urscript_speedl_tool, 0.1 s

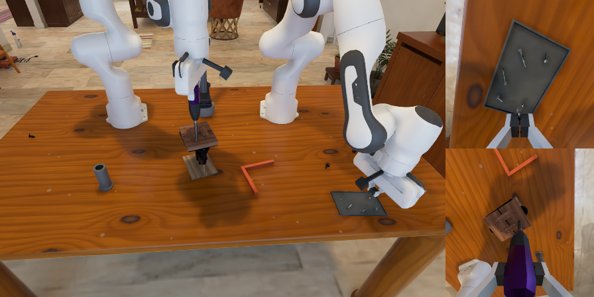R -79 347 688, -1 100 -2, -19 -2 -98, 32. L 480 610 552, -9 100 3, -39 -6 92, 2. Camera 669, 1 63 78, 100 -1 0

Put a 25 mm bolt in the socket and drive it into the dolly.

speedl(in_tool([-0.002, 0.001, 0.006, 0.00, 0.00, 0.00]), a=5) # right
rq_move(180) # right
speedl(in_tool([0.107, 0.084, -0.058, -0.35, 0.43, 0.31]), a=5) # left
rq_move(255) # left
